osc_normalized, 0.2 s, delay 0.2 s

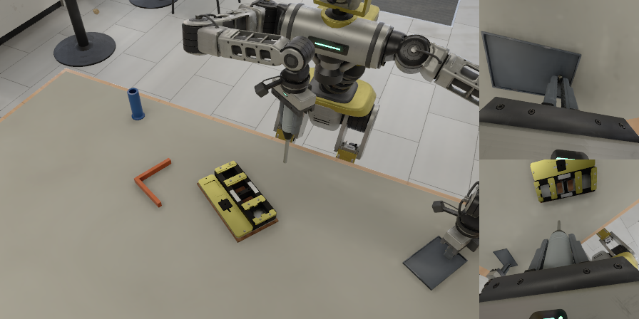R 378 0 1051, 0 0 -100, -50 -87 0, 38. L 369 490 775, 0 1 -100, -87 50 0, 9. Base. Camera 1163 249 1799, -61 -30 -74, -45 89 0

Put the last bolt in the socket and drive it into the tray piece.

[0.000, 0.000, 0.000, 0.000, 0.000, 0.000, 0.50, -0.001, -0.004, 0.000, 0.000, 0.000, 0.000, 0.99, 0.000, 0.000, 0.000]
